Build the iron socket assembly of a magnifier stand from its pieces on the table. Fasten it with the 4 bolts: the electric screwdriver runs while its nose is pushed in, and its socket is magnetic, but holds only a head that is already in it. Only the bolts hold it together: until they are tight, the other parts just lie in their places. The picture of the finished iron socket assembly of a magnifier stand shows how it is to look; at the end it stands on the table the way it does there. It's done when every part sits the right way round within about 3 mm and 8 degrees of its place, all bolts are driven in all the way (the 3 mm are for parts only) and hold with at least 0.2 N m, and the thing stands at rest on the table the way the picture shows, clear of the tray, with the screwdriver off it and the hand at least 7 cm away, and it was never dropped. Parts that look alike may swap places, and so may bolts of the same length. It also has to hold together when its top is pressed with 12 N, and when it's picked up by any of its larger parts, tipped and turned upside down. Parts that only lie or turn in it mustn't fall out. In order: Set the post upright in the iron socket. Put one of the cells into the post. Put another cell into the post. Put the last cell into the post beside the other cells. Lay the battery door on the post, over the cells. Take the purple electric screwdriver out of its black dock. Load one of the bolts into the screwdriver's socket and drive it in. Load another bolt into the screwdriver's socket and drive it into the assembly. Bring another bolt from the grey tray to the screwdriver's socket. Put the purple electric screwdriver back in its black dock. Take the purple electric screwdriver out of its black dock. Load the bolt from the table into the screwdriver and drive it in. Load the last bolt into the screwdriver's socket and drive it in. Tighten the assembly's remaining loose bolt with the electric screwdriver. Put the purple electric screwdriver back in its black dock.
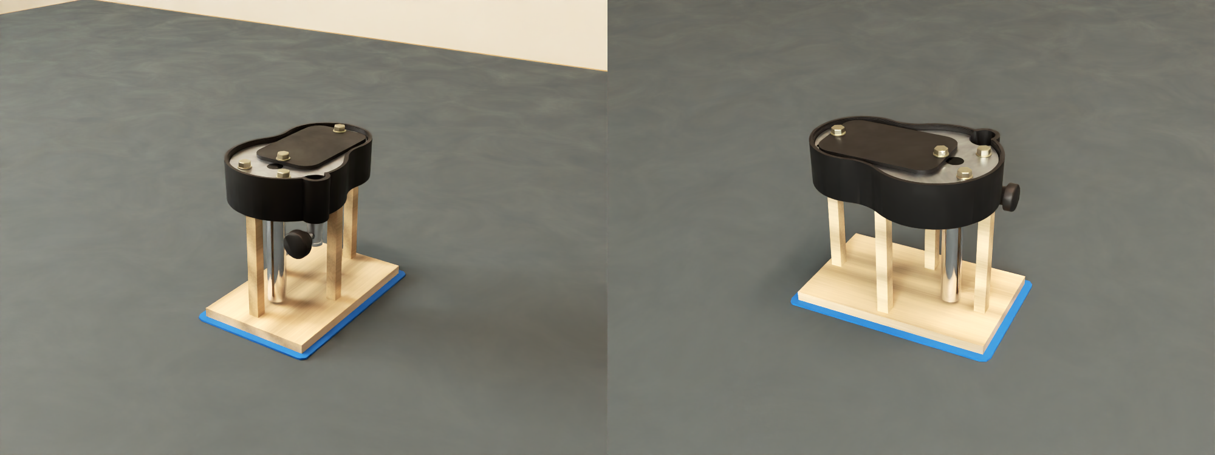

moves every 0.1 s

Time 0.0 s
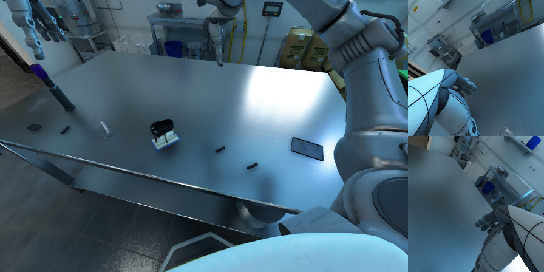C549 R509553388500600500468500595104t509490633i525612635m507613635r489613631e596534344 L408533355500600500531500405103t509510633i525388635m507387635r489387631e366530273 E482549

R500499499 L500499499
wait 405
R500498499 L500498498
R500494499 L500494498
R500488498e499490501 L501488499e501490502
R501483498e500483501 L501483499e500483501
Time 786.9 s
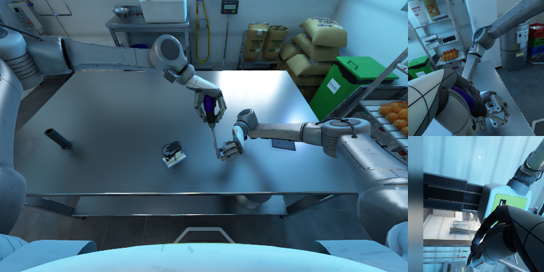C552 R516632327413529461526459412000t519545622i521556623m507548568r489546560e605588316 L509594342509594466401503484020t516466632i528429634m507431633r488454560e401536325 E500552

Rt504507497 L501508495499494502500t492472488
Rt504507497 L501507495499495502500t492472488
Rt504507497 L500506496t492472488
Rt504507497 L500504496500498501500t492472488
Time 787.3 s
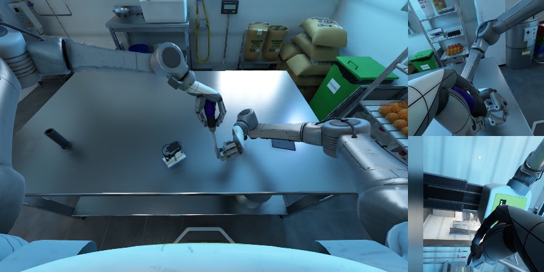C552 R516632327413529461526459412000t519545622i521556623m507548568r489546560e605588316 L509598341508593465403500477020t516466632i528429634m507431633r488454560e401535325 E500552

Rt504507497 L500503497t492472488
Rt504507497i500493496 L500501498t492472488
Rt504507497 L500500498t492472488
Rt504507497 L501500497t492472488
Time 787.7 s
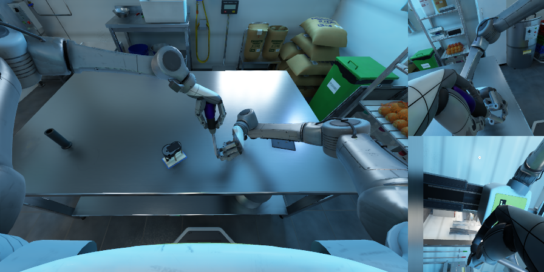C552 R516632327413529461526459412000t519545622i520556623m507548568r489546560e605588316 L509599340508593465403500476020t516466632i528429634m507431633r488454560e401535325 E500552

Rt504507497 L501500497500498500500t492472488
Rt504507497 L500500499500496501500t492472488
Rt504507497 L499500500499494502500t492472488
Rt504507497 L499499498499493503500t492472488e504486500
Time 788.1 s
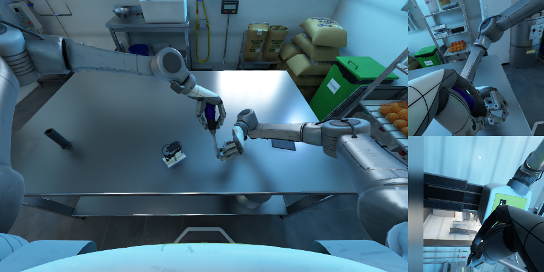C552 R516632327413529461526459412000t519545623i520556623m507548568r489546560e605588316 L510600340509593465405498470020t516466632i528429634m507431633r488454560e401533325 E500552

Rt504507497 L500498498500498501500t492472488e504489500
Rt504507497 L501498498501506498500t492472488
Rt504507497 L500499499502512496500t492472488
Rt504507497 L499499500503514494500t492472488
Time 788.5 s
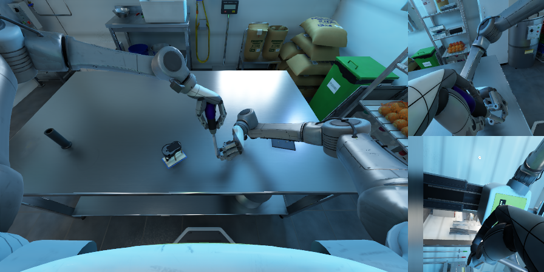C552 R516632327413529461526459412000t519545622i520556623m507548568r489546560e605588316 L510600340508593465403500476020t516466632i528429634m507431633r488454560e402532325 E500552

Rt504507497 L499499499503514494500t492472488
Rt504507497 L501498498503513495500t492472488
Rt504507497 L501498498t493472488
Rt504507497 L500499499499497501500t493472488
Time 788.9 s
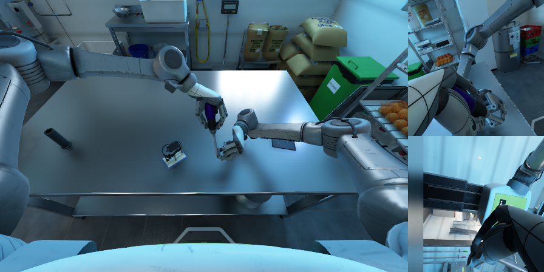C552 R516632327413529461525459412000t519545622i520556623m507548568r489546560e605588316 L510600340509594468400507493020t516466632i528429634m507431633r488454560e402539326 E500552

Rt503506498i501494497 L499499499497489504500t493472488
Rt503506498m500500501 L499498498497486505500t493472488
Rt503506498 L500498498498486505500t493472488
Rt503504498i501495498r500500501 L500499499498486506500t493472488
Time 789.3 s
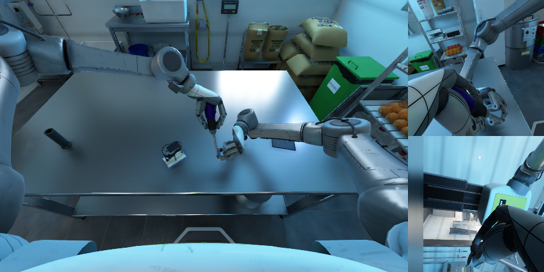C552 R516632327413529461526459412000t519546623i520557624m507548568r489546560e606588316 L510600340509593465403500475020t516466632i528429634m507431633r488454560e402532325 E500552

Rt503504498i501495497m500500502r500499502 L500500499497486506500t493472488i496514495e508475499
Rt503504498m500499503r500499503 L499499498498486505500t493472488e510470498
Rt503505498 Lt493472488e508478499
Rt503505498 L500499499501504499500t493472488i497515495e503498501
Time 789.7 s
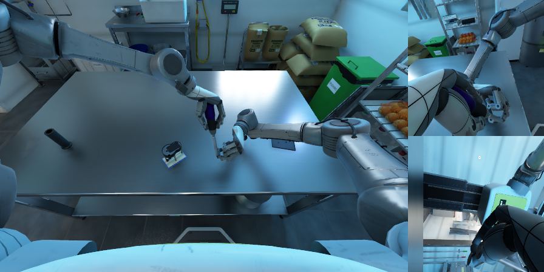C552 R516632327413529461526459412000t519546623i520557623m507547571r489545563e605588316 L509600340509593464409492458020t516466632i526429634m507431633r488454560e404521324 E500552

Rt503505498m500500501 L500500500502512496500t493472488
Rt503504498 L499500500503514495500t493472488
Rt503504498 L499498499502511495500t493472488
Rt503504498 L500499498t493472488
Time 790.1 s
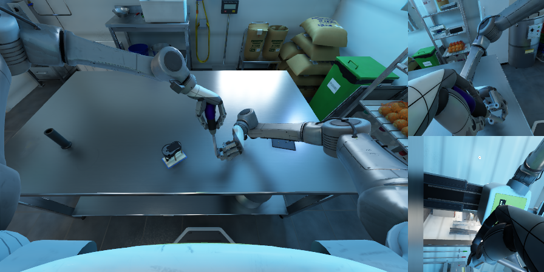C552 R516632327413529461525459412000t519546622i520557623m507547571r489545564e605588316 L509600340508593465403499475020t516466632i527429634m507431633r488454560e403528325 E500552

Rt503505498 L501499498t493472488
Rt503505498 Lt493471488
Rt502505498 Lt493471488
Rt502505498i501494497 Lt493471488
Rt502506497i501493496m500501499r500500499 Lt493471488
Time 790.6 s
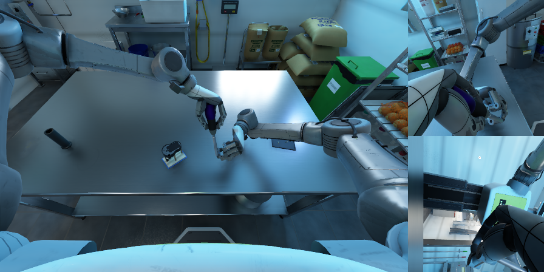C552 R516632327413529461526459412000t519545622i520557623m507547572r489545564e605588316 L510600340509593465403500475020t516467632i527429634m507431633r488454560e403528325 E500552

Rt502506497m500501498r500501498 Lt493471488
Rt502505498i501495497 Lt492471488
R500500498t502504499 Lt492471488
R500502498t502504499i501496498 Lt492471488
R500503498t502503499m500500501r500499501 Lt492471488
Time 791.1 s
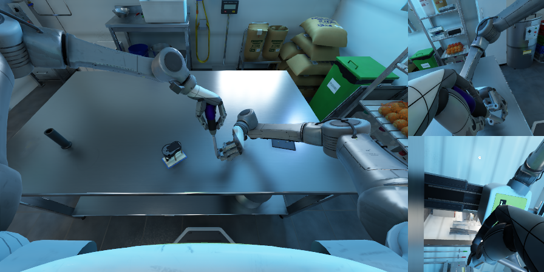C552 R516632327413529461526459412000t519546623i520557624m507548570r489546562e605588316 L510600340509593465403500475020t516467632i527429634m507431633r488454560e403528325 E500552

R500503497t502503499i501497499r500499502 Lt492471488
R500502497t501502499m500499502 Lt492471488
R500501498t501502499m500499502r500499502 Lt492471488
Rt500502499i500498499m500499502 Lt492471488
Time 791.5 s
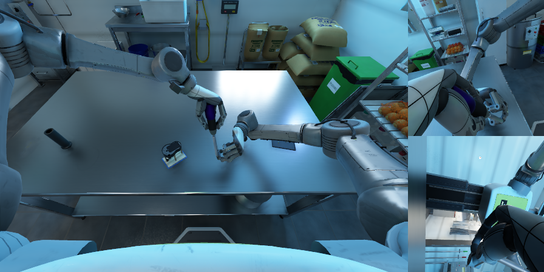C552 R516633326413529461526459412000t519546622i520556623m507547572r489545564e605589316 L510600340509593465403500475020t516467632i527429634m507431633r488454560e403528325 E500552

R499500498m500500502r500500502 Lt492472488
R500499499r500500501 Lt492472488
Lt492471488
Lt492471488
Lt492471488
Lt492472488
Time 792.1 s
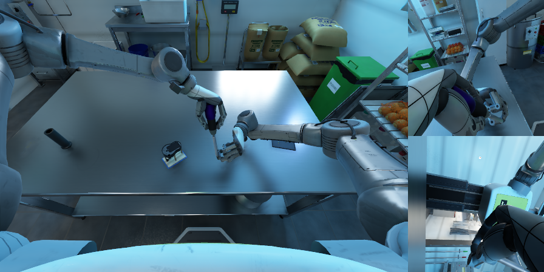C552 R516633326413529461526459412000t519546622i520556623m507547573r489545565e605589316 L510600340509593465403500475020t516467632i527429634m507431633r488454560e403528325 E500552

Rr500500501 Lt492472488
Rm499500501 Lt492471488
Lt492471488
Rm500500501 Lt492471488
Lt492471488
Lt492471488
Lt492471488
Lt492471488
Lt492471488
Lt492471488
Lt492471488
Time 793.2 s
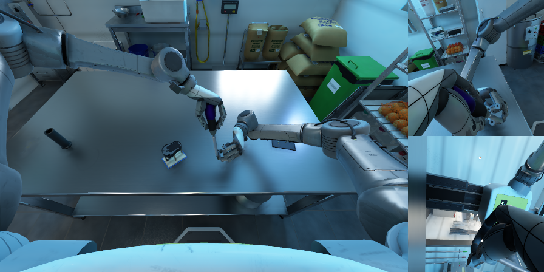C552 R516633326413529461526459412000t519546622i520556623m507547574r489545566e605589316 L510600340509593465403500475020t516467632i527429634m507431633r488454560e403528325 E500552

Lt492471488
Lt492471488
Lt492471488
Lt492471488
Lt492471488
Lt492471488
Lt492471488
Lt492471488
Lt492471488
Lt492471488
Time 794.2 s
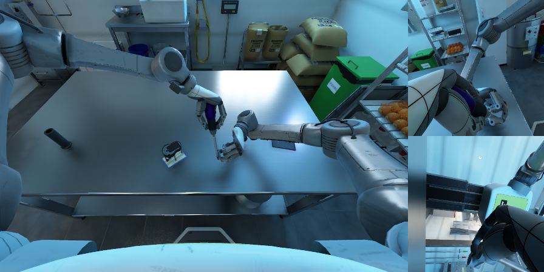C552 R516633326413529461526459412000t519546622i520556623m507547574r489545566e605589316 L510600340509593465403500475020t516467632i527429634m507431633r488454560e403528325 E500552

Lt492471488
Lt492471488
Lt492471488
Lt492471488
Lt492471488
Lt492471488
Lt492471488
Lt492471488
Lt492471488
Lt492471488
Lt492471488
Lt492471488
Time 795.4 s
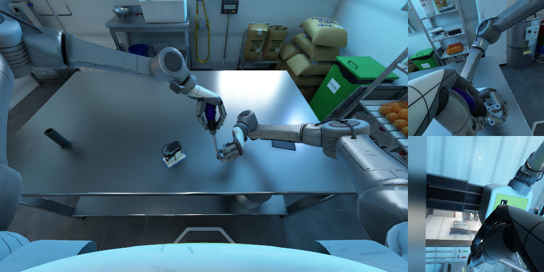C552 R516633326413529461526459412000t519546622i520556623m507547574r489545566e605589316 L510600340509593465403500475020t516467632i527429634m507431633r488454560e403528325 E500552

Lt492471488
Lt492471488
Lt492471488
Lt492471488
Lt492471488
Lt492471488
Lt492471488
Lt492471488
Lt492471488
Lt492471488
Lt492471488
Lt492471488
Lt492471488
Lt492471488
Lt492471488
Lt492471488
Lt492471488
Lt492471488
Lt491471488
Lt491471488
Lt491471488
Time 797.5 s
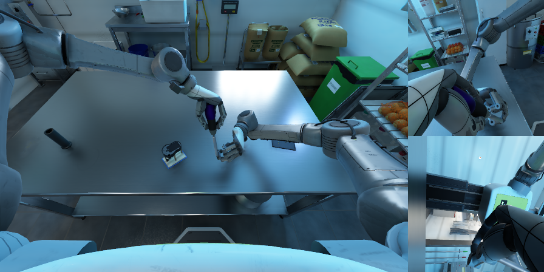C552 R516633326413529461526459412000t519546622i520556623m507547574r489545566e605589316 L510600340509593465403500475020t516467632i527429634m507431633r488454560e403528325 E500552

Lt491471488i498514495
Lt491471488
Lt491471488
Lt491471488
Lt491471488
Lt491471488
Lt491471488
Lt491471488
Lt491471488
Lt492471488
Lt492471488
Lt492471488
Lt492471488
Lt492471488
Lt492471488
Lt492471488m499510496
Lt492471488
Lt492471488
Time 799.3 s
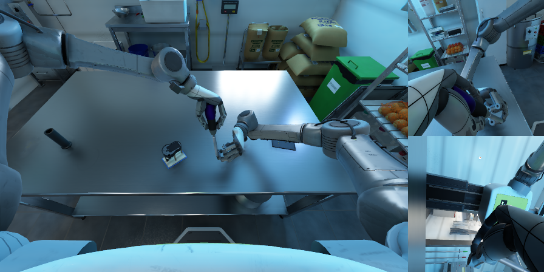C552 R516633326413529461526459412000t519546622i520556623m507547574r489545566e605589316 L510600340509593465403500475020t516466632i528429634m507431633r488454560e403528325 E500552

Lt492471488
Lt492471488
Lt492471488
Lt492471488
Lt492471488
Lt492471488
Lt492471488
Lt492471488
Lt492471488
Lt492471488
Lt492471488
Lt492471488
Lt492471488
Lt492471488
Lt492471488
Lt492471488
Lt492471488
Lt492471488
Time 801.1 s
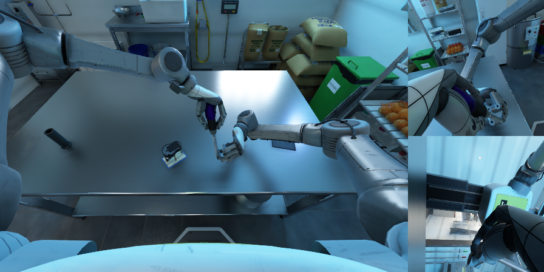C552 R516633326413529461526459412000t519546622i520556623m507547574r489545566e605589316 L510600340509593465403500475020t516466632i528429634m507431633r488454560e403528325 E500552

Lt492471488
Lt492471488
Lt492471488
Lt492471488
Lt492471488
Lt492471488
Lt492471488
Lt492471488
Lt492471488
Lt492471488
Lt492471488i496515495
R499500498t500500499i500500499m500500502r500499501 L499496500t492471488
R500501498t500499500i500501500m500499503r500499503 L498493501t492471488
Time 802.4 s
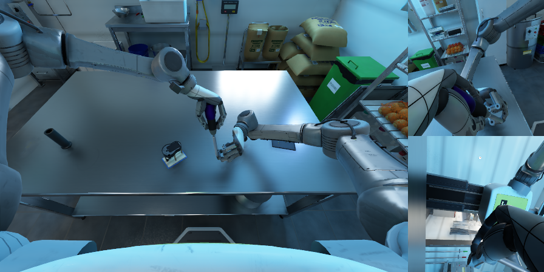C552 R516633326413529461525459412000t519546622i520556623m507547575r489544566e605589316 L510600340509593465403500475020t516466632i527429634m507431633r488454560e403528325 E500552

R503503498499501498500t499494500i499505500m500499504r500499505 L495490501501500500500t492471488
R508505499498502496500t499491501i499508501m499499503 L490489501502500501500t492471488
R513504502495503492500m499500502 L482490501504499502500t491471488
R518501506493504489500t499495500m500501502 L473492500505499503500t491471488
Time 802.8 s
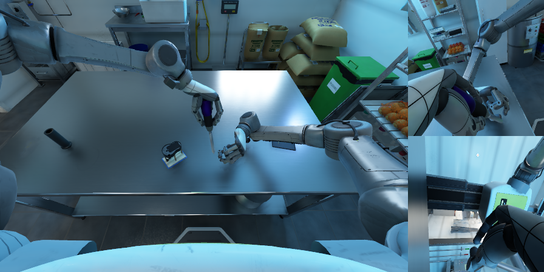C552 R519636327414533462520454413000t518538623i519564624m507546579r489543571e607589315 L505596341508594468403499475020t516466632i526429634m507431633r488454560e399525322 E500552

R521499509492505487500 L463494499507498504500t491471488
R523499510491506485500m500501501 L456496499509498505500t491471488
R524500510491507484500 L454499498510498506500t491471488
R525500511491507485500 L455503497509498506500t491471488
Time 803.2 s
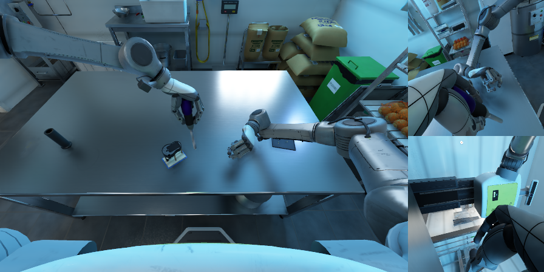C552 R530636332419547464501441419004t517536622i519565624m507547580r489543571e613584313 L487596341502598481404496471020t516466632i526429634m507431633r488454560e388517312 E500552

R524500512492507485500 L455505497509498506500t491471488
R524499512492508485500 L454507498509498506500t491471488
R524500511492509485500 L457509497508499505500t491471488
R524501510493510486500 L462512497508499504500t491471488
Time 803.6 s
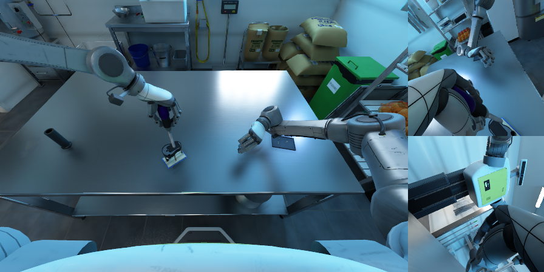C552 R541637337427560467478433429004t517536622i519565624m507547580r489543571e618579312 L468599341495600494406494468020t516466632i526429634m507431633r488454560e376515300 E500552

R524501510493510486500e510487498 L472513498506499504500t491471488
R524501510493510486500 L483511499503499503500t491471488
R524501511494511486500 L492509500t491471488
R524501510494511486500 L497505500501500501500t491471488m500510496
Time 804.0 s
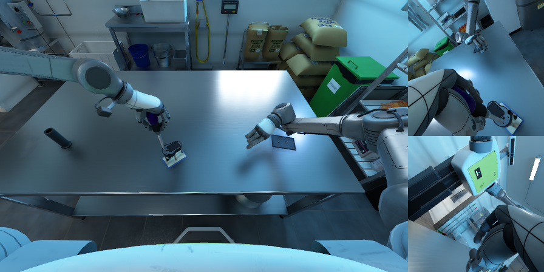C552 R552638343436571471453434441004t517536622i519565624m507547580r489543571e623573310 L459605341492600500406492466020t516466632i526429634m507431633r488454560e372516295 E500552

R524501510495512486500 L500502499t491471488
R524502510495512486500 Lt491471488
R524502510496512487500 Lt491471488
R523503511496513487500 Lt491471488
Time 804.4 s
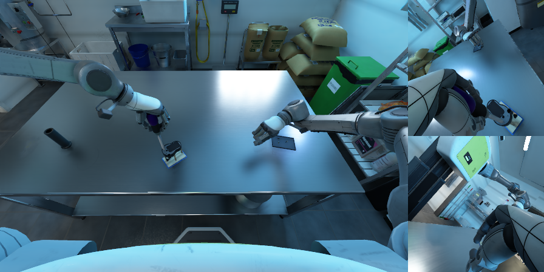C552 R562640348447581475431442457004t517536622i519565624m507547580r489543571e628567307 L458606341491600500406492466020t516466632i526429634m507431633r488454560e372516296 E500552

R523504510497514487500 Lt491471488
R522504510497514487500 Lt491471488
R523503510498514487500 L500498498t491471488
R523502510498514487500 Lt491471488
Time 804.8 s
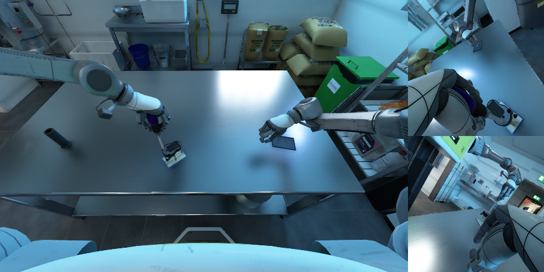C552 R573643353460589480414456476004t517536622i519565624m507547580r489543571e633562303 L459606341491600500406492466020t516466632i526429634m507431633r488454560e372516295 E500552

R523503510498514487500 Lt491471488
R524504511499514488500 Lt491471488
R524504510500515488500e506487494 Lt491471488
R524504509501515488500 Lt491471488
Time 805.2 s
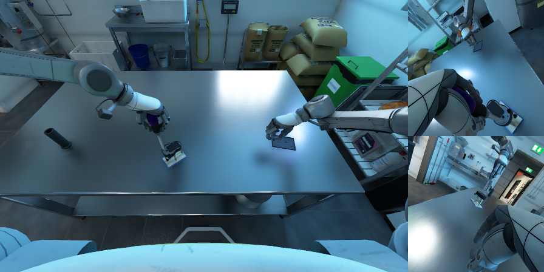C552 R584646358473595485404472497004t517536622i519565624m507547580r489543571e636558300 L458606341491600500406492466020t516466632i526429634m507431633r488454560e372516296 E500552

R524504509501515488500 Lt491471488
R523506510502516489500 Lt491471488
R522505510502516489500 Lt491471488
R522504509502515489500 Lt491471488
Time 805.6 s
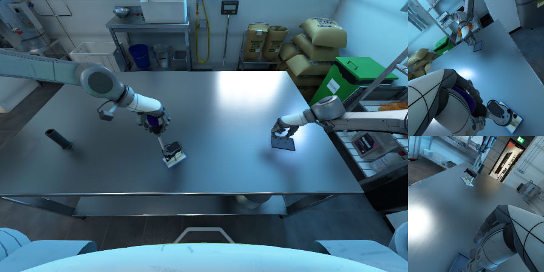C552 R595649363487599491403489520004t517536622i519565624m507547580r489543571e640554296 L458607341491600500406492466020t516466632i526429634m507431633r488454560e372516296 E500552

R518503507502512491500 Lt491471488
R512502505502509494500 Lt491471488
R507501502 Lt491471488
Lt491471488
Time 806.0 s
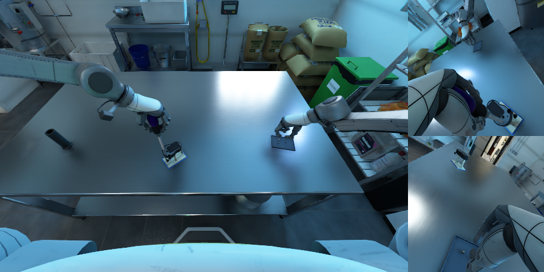C552 R601651366495600495406497533004t517536622i519565624m507547580r489543571e641552295 L458607341491600500406492466020t516466632i526429634m507431633r488454560e372516296 E500552

R500499499501500499500 Lt491471488
Lt491471488
Lt491471488
Lt491471488
Lt491471488
Lt491471488
Lt491471488
Lt491471488
Lt491471488
Lt491471488
Lt491471488
Lt491471488
Lt491471488
Lt491471488
Lt491471487
Lt491471487
Lt491471488
Lt491471488
Lt491471488
Lt491471487
Lt491471487
Lt491471487
Lt491471488
Lt491471488
Lt491471488
Lt491471487
Lt491471487
Lt491471487
Lt491471488
Lt491471488
Lt491471488
Lt491471487
Lt491471487
Lt491471487
Lt491471488
Lt491471488
Lt491471487
Lt491471487
Lt491471487
Lt491471487
Lt491471487
Lt491471488
Lt491471488
Lt491471487
Lt491471487
Lt491471487
Lt491471487
Lt491471487
Lt491471487
Lt491471487
Lt491471487
Lt491471487
Lt491471487
Lt491471487
Lt491471487
Lt491471487
Lt491471487
Lt491471487
Lt491471487
Lt491471487
Lt491471487
Lt491471487
Lt491471487
Lt491471487
Lt491471487
Lt491471487
Lt491471487
Lt491471487
Lt491471487
Lt491471487
Lt491471487
Lt491471487
Lt491471487
Lt491471487
Lt491471487
Lt491471487
Lt491471487
Lt491471487
Lt491471487
Lt491471487
Lt491471487
Lt491471487
Lt491471487
Lt491471487
Lt491471487
Lt491471487
Lt491471487
Lt491471487
Lt491471487
Lt491471487i498515495
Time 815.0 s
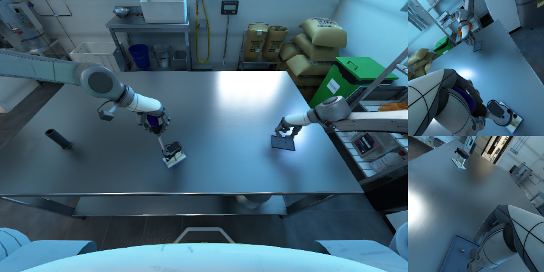C552 R602651366496600495406498533004t517536622i519565624m507547580r489543571e641551294 L458607341491600500406492466020t516466632i526429634m507431633r488454560e372516296 E500552

Lt491471487
Lt491471487
Lt491471487i497514495
Lt491471487
Lt491471488
Lt491471488
Lt491471487
Lt491471487
Lt491471487
Lt491471488
Lt491471488
Lt491471487
Lt491471487
Lt491471487
Lt491471487
Lt491471487
Lt491471487
Lt491471487
Lt491471487
Lt491471487
Lt491471487
Lt491471487
Lt491471487
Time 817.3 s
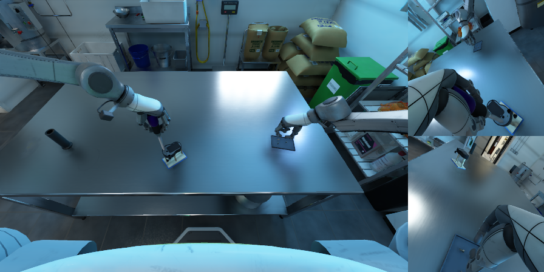C552 R602651366496600495406498533004t517536622i519565624m507547580r489543571e641551294 L458607341491600500406492466020t516466632i527429634m507431633r488454560e372516296 E500552

L498499499t491471487
Lt491471487
L498499498t491471487
L499500498t491471487
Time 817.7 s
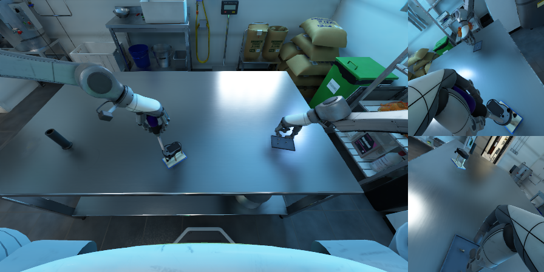C552 R602651366496600495406498533004t517536622i519565624m507547580r489543571e641551294 L458607341491600500406492466020t516466632i527429634m507431633r488454560e372517296 E500552

L500501498t491471487
L500502499t491471487
L500502499t491471487
L500503499t491471487
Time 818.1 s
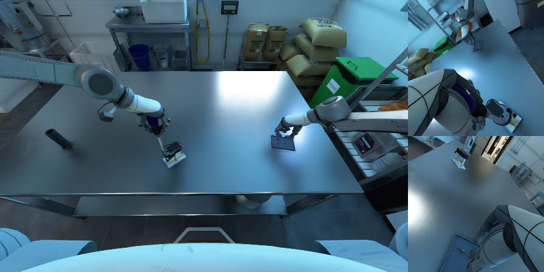C552 R602651366496600495406498533004t517536622i519565624m507547580r489543571e641551295 L458608341491600500406492466020t516466632i527429634m507431633r488454560e372517296 E500552

L499503499t491471488
Lt491471488
Lt491471488
Lt491471488
Lt491471488
L499500499t491471488
L499499499t491471487
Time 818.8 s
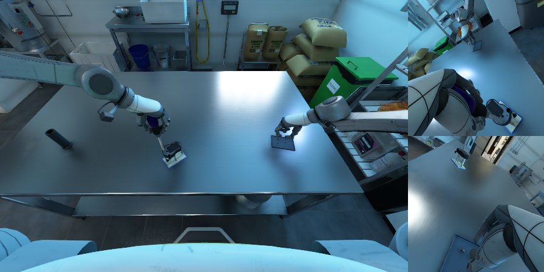C552 R602651366496600495406498533004t517536622i519565624m507547580r489543571e641551295 L458608342491600500406492466020t516466632i527429634m507431633r488454560e372517296 E500552

Lt491471487
L500500497500500500500t491471487
L500500498t491471488
L500500500t491471488
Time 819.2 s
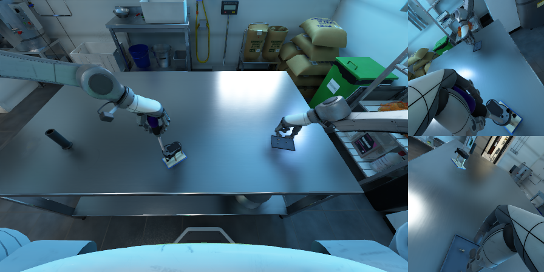C552 R602651366496600495406498533004t517536622i519565624m507547580r489543571e641551295 L458608341491600500406492466020t516466632i527429634m507431633r488454560e372517296 E500552

L499501500t491471487
L497501498t491471487
L498501498t491471487
L501501499t491471488
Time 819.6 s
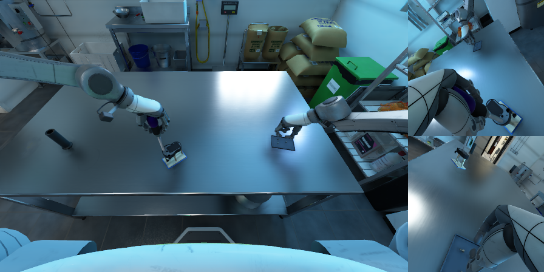C552 R602651366496600495406498533004t517536622i519565624m507547580r489543571e641551295 L458608341491600500406492466020t516466632i527429634m507431633r488454560e372517296 E500552

L500501500t491471488
L497500500t491471488
L497501499t491471488
L499503498t491471488
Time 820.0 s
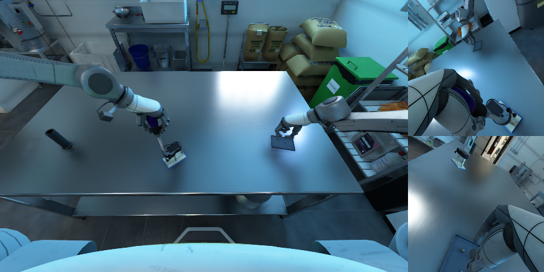C552 R602651366496600495406498533004t517536622i519565624m507547580r489543571e641551295 L458608342491600500406492466020t516466632i527429634m507431633r488454560e371517296 E500552

L500503499t491471487
L500502499t491471487
Lt491471488
Lt491471488
